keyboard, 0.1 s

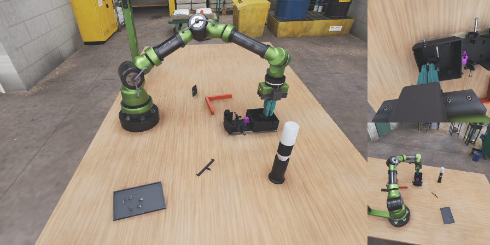R 307 519 741, 0 100 0, -100 0 -7, 5. Camera 579, -3 60 80, 100 5 0

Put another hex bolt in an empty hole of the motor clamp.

> d1 f2 x5
